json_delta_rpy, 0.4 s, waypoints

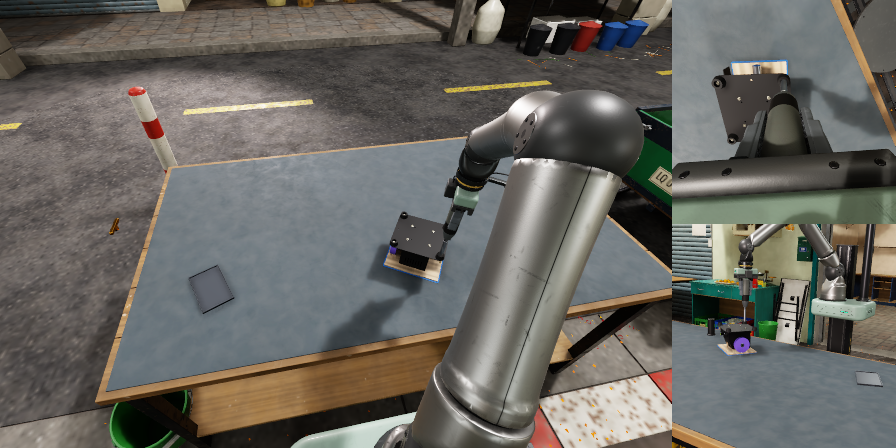R 525 -268 267, 2 2 -100, -87 50 -1, 35. Base. Camera 12 135 841, 69 -13 -71, -18 -98 0

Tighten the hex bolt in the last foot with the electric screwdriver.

{"arm": {"position": {"x": -0.9, "y": 0.0, "z": -5.5}, "rotation": {"roll": 0.9, "pitch": 0.4, "yaw": -0.3}, "grip": 0.24}, "base": {"forward": 0.0, "left": -0.1, "turn_left": 0.0}}
